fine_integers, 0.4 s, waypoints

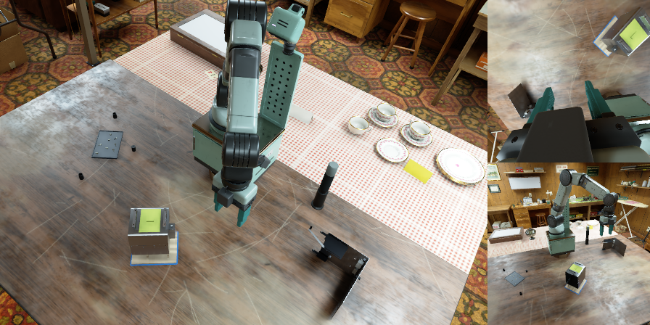R 379 248 373, 2 0 -100, 0 -100 0, 60. Camera 862 542 1198, -58 -33 -75, -59 80 10
37948,24767,37316,31412,9,358,5961

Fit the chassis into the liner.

28107,36215,31124,31069,5,4308,2441
